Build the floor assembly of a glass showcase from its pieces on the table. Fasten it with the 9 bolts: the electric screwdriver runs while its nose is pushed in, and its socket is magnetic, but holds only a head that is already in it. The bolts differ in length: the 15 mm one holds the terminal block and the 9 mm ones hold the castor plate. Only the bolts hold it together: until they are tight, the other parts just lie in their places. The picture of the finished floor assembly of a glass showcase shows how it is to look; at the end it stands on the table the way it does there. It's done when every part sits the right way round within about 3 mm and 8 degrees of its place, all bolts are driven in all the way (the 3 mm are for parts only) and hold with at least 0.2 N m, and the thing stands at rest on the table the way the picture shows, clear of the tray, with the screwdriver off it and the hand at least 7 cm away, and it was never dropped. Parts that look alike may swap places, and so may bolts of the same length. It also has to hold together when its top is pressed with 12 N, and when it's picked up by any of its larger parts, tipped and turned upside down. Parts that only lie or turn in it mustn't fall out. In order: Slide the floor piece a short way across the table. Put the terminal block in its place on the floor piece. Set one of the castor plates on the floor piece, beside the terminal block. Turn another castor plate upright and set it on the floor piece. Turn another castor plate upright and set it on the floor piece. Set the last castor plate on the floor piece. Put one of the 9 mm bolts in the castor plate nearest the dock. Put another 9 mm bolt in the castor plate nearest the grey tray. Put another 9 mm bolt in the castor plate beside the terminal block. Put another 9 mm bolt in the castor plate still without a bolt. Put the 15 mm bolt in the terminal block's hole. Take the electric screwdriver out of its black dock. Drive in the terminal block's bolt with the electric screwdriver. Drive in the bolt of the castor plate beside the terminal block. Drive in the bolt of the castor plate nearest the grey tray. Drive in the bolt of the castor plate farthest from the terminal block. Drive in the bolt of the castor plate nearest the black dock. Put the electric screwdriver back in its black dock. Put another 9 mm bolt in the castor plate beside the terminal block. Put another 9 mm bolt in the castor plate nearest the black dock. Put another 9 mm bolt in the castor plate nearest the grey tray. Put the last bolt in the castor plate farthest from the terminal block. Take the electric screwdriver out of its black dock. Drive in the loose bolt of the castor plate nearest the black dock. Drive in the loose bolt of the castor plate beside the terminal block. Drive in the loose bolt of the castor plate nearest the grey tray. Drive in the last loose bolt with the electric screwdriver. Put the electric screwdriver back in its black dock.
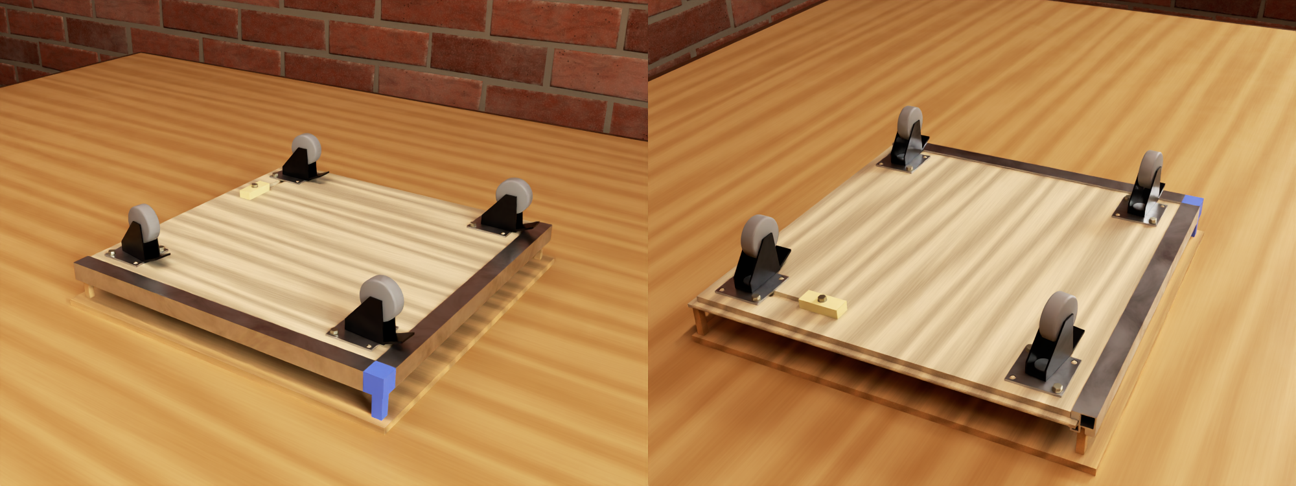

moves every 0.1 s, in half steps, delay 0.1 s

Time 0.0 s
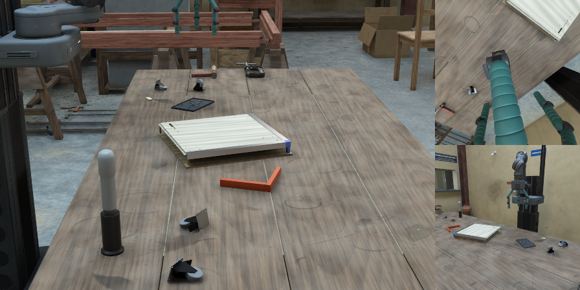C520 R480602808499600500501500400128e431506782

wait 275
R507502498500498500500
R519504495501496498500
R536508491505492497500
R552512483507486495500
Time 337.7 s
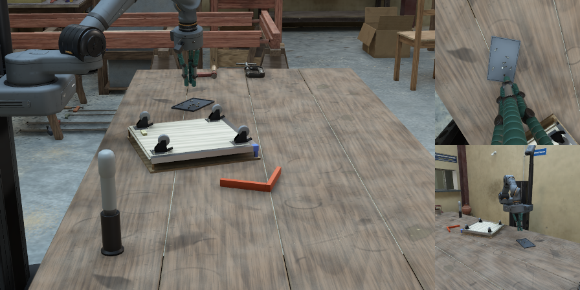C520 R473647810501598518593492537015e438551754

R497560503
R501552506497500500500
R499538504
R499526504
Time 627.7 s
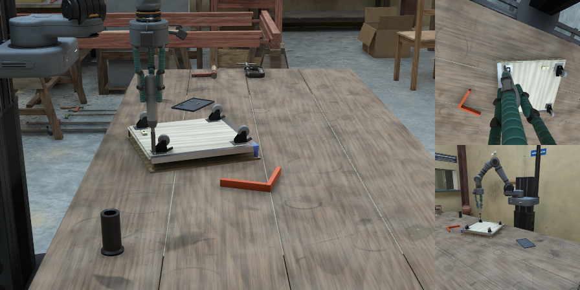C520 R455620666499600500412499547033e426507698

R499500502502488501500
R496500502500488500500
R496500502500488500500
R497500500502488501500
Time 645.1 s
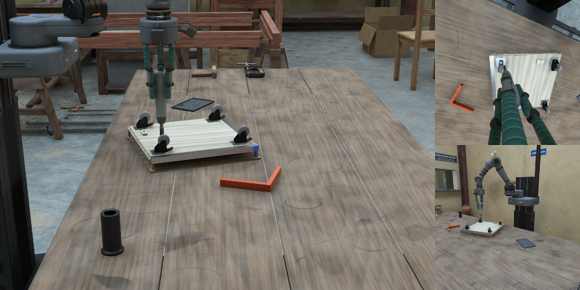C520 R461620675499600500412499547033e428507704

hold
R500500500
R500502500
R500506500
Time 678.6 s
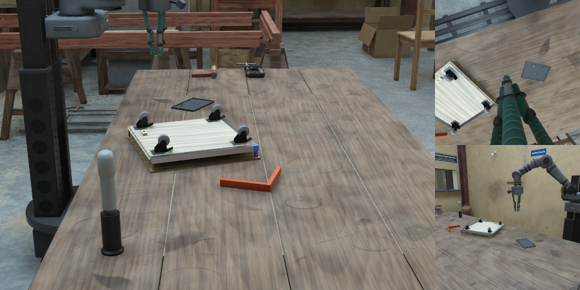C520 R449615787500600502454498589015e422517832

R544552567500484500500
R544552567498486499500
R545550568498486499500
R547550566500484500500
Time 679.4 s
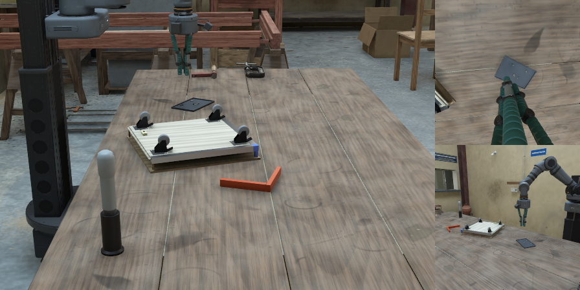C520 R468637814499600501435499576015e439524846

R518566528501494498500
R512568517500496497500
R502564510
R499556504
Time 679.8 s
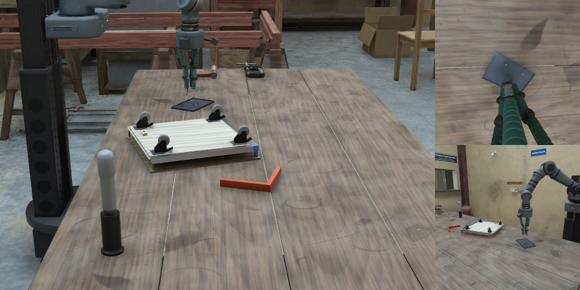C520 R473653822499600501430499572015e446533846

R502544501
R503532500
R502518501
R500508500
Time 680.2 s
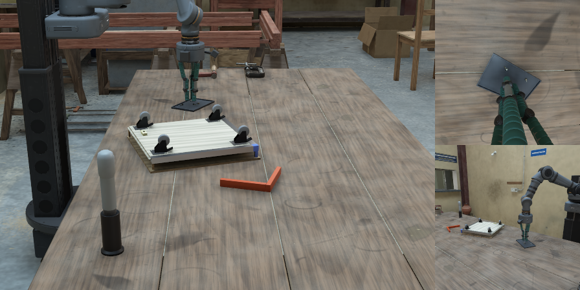C520 R473663823500600501430499572015e449540844

hold
R500500500
hold
hold
hold
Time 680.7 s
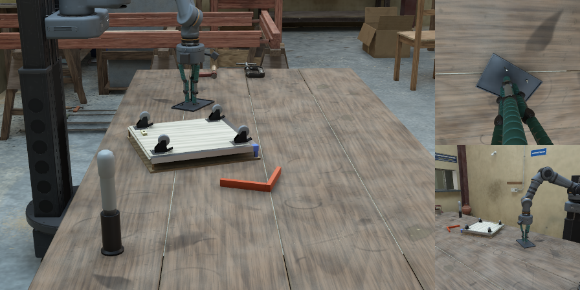C520 R473664823500600501430499572015e449541844

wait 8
R500502497500502500500
R501506496500504500500
R500508497500506500500
R498508499500506500500
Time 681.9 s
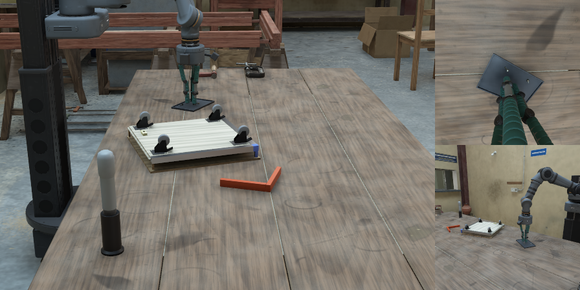C520 R473665823500600501431499573015e449542844

R501506498
R501504498
R500504500
R500506500
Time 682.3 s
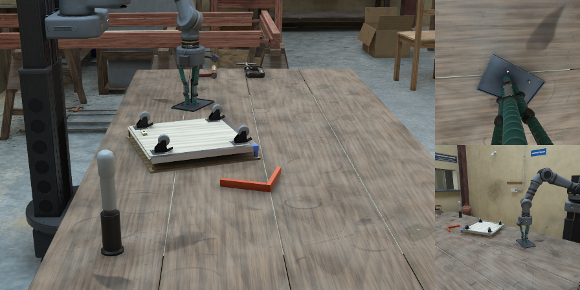C520 R473666822500600501433499575015e450543843

R500506500
R501506498
R500506500
R500500500
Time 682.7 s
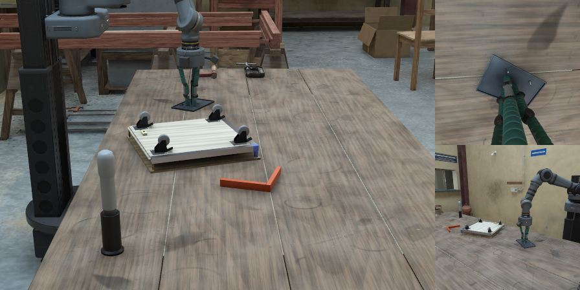C520 R474667822500600501433500575015e450544843

hold
hold
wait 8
R500500500500500500496
hold
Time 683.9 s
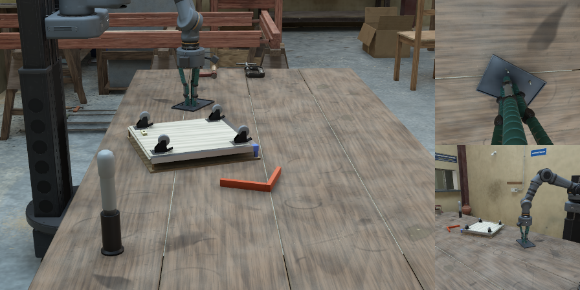C520 R474667822500600501433500575015e450544843

R500500500500500500493
hold
hold
hold
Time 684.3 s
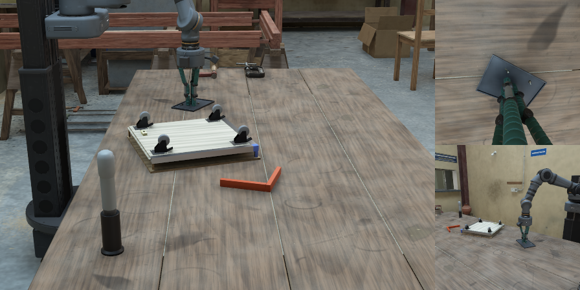C520 R474667822500600501433500575009e450544843

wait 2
R500498500
R500496500
R500490500
R499484502
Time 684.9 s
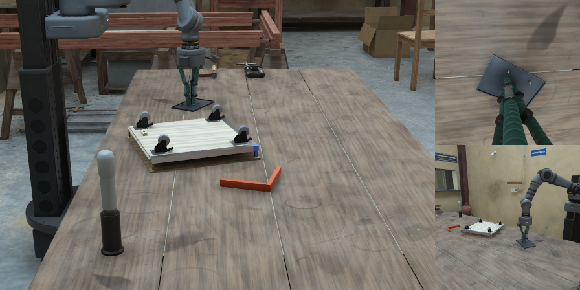C520 R474667822500600501433499575009e450543843

R499474502
R502464501
R501452498
R501442498502500501500
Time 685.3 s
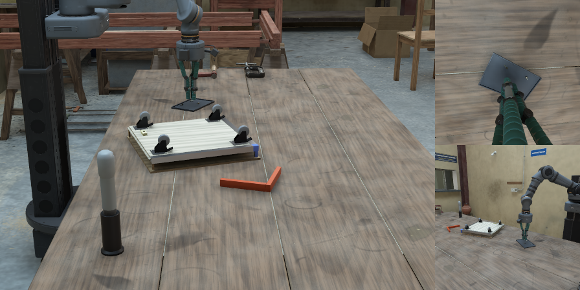C520 R474660822500600501433500574009e448539845

R500432497
R500426500
R499428502
R497438500
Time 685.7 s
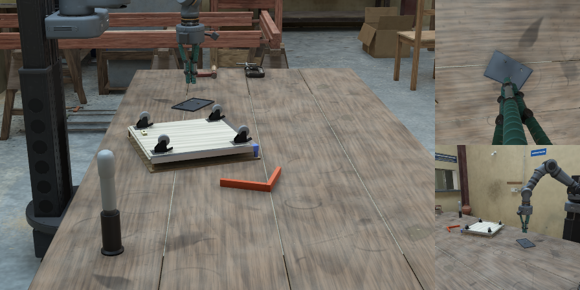C520 R474644822500600501433500574009e444529848

R498458499
hold
R501498498
hold
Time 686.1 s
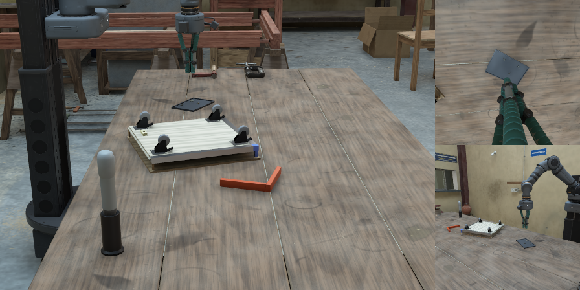C520 R474637822500600501433499574009e441523850

hold
hold
hold
hold
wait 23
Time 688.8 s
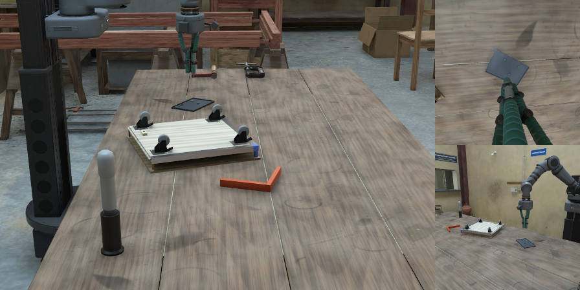C520 R474637822500600501433499574009e441523850

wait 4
B500496500
B500488500
B500478500
B500469500
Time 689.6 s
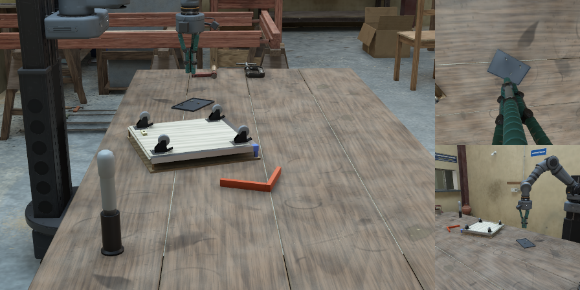C520 R474637819500600501433499574009e441523848

B500461500
B501453500
B501447500
B500442500
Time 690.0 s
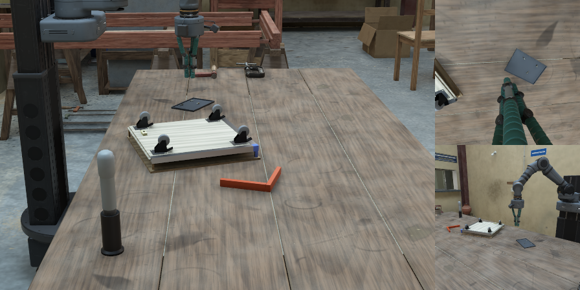C520 R474637800500600501433499574009e441523831

B500438500
B501434501
B501433501
B500432500
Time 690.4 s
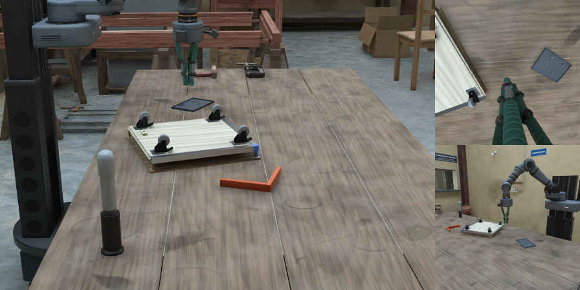C520 R475637772500600501433499574009e442523804

B501433500
B501436500
B500440500
B500444500
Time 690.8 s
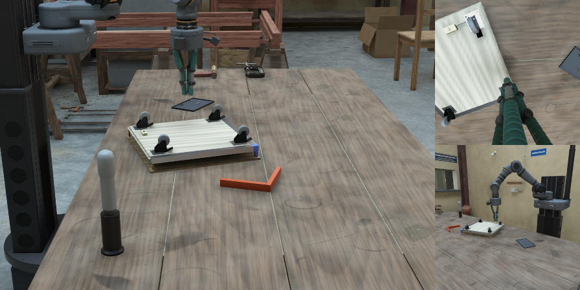C520 R475637743500600501433499574009e442523774

B501450500
B501457500
B500464500
B500472500
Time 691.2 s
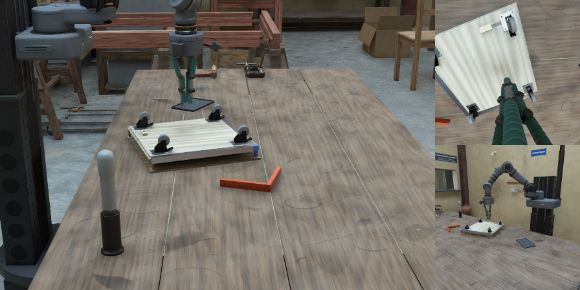C520 R476637721500600502433499574009e443523752

B500481500
B500491500
hold
hold
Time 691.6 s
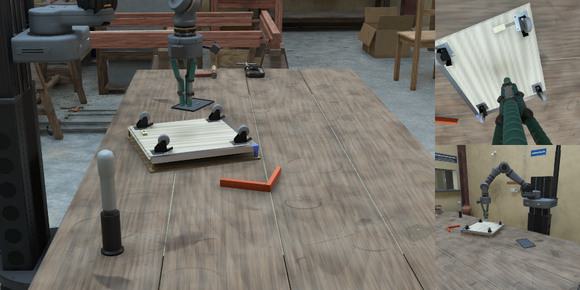C520 R476637714500600502433499574009e443524742

hold
hold
hold
hold
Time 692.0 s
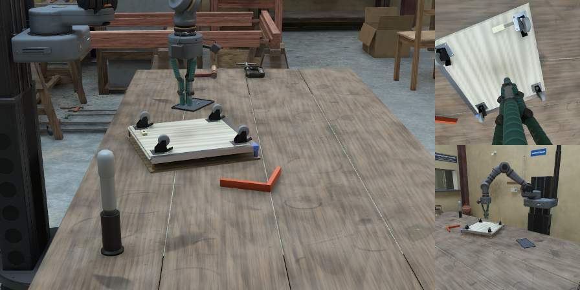C520 R476637715500600501433499574009e443523743

hold
hold
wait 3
R496500502503506500500
R490498502508514499500
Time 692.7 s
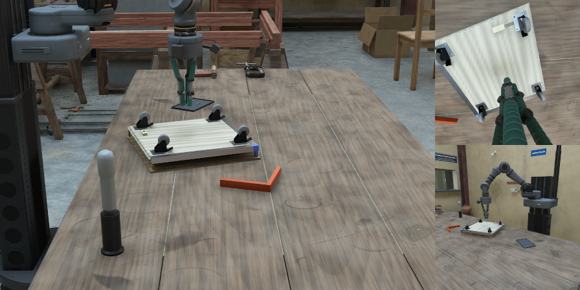C520 R476637715500600501433499574009e443523743

R483498502513522500500
R476498501520532501500
R467498502526542503500
R462498502529550506500
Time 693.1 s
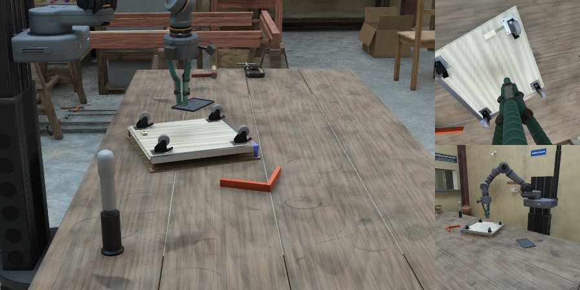C520 R472637715501599511447491584009e441524738

R459498503532554508500
R458498504535554511500
R458498504536554516500
R458498504538552520500
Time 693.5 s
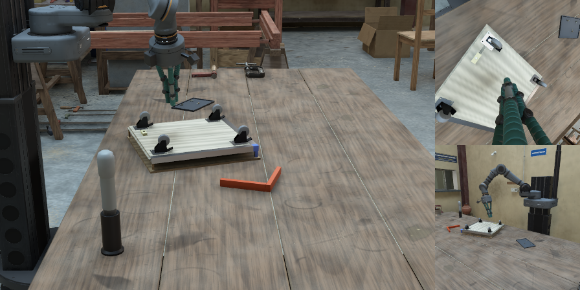C520 R464636716503594533484468593009e435526726

R459498506536550522500
R459496506535548526500
R458496507536546529500
R457498506536544532500
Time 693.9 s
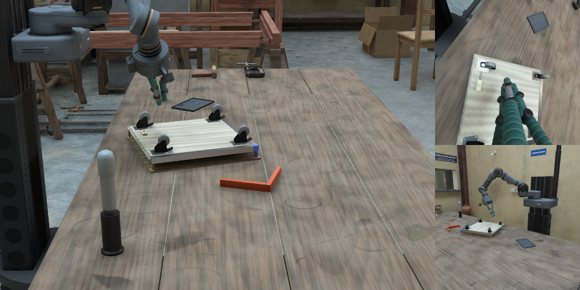C520 R455635717506582557527444579009e430533712

R458498507536542535500
R458500507538540536500
R459502506538536539500
R461504504535532539500
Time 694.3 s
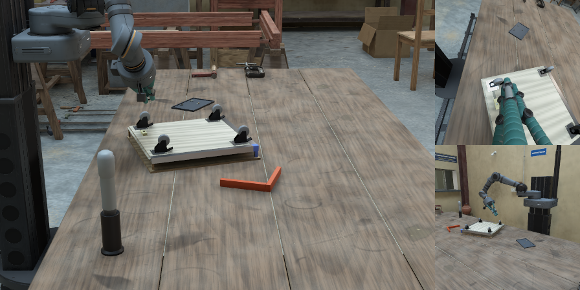C520 R445635718508565575564439546009e423543699

R465516505529524534500
R472528506523518526500
R482540503516512518500
R487550503510508513500
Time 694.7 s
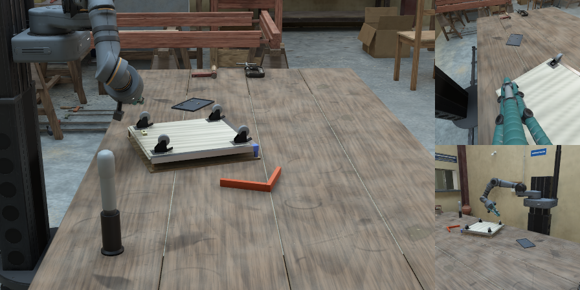C520 R438638719509548587585451518009e418556690

R496554502
R502550501
R502540501
R500528500
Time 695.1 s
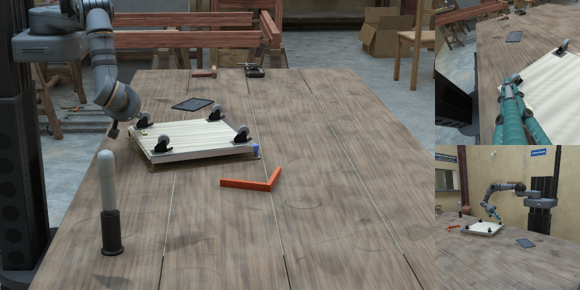C520 R436649720509544589588455513009e417569687

R498518499
R501510498
hold
R500500500
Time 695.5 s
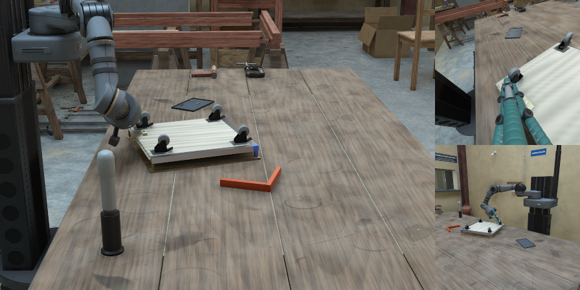C520 R436653720509545589588455513009e417573687

hold
hold
hold
hold
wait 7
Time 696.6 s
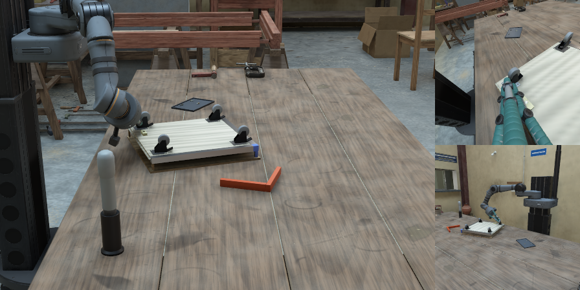C520 R436653720509545589588455513009e417573687

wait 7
R499504502
R498508506
R498510506
R500510503
R501506498
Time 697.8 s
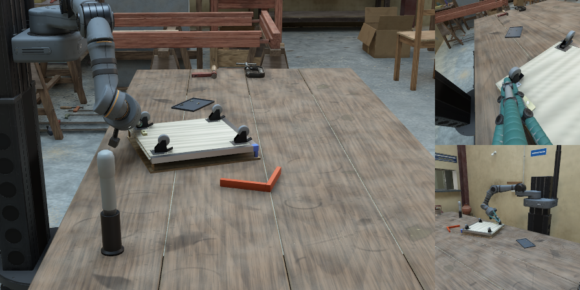C520 R436655721509545589588455513009e417574687

R501504498
R500504500
hold
hold
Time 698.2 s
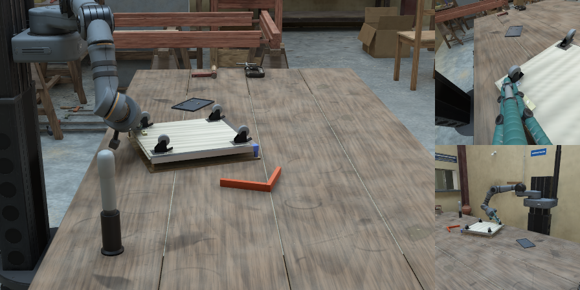C520 R436656720509545589588455513009e417575687

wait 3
R500500503
hold
hold
R500502503
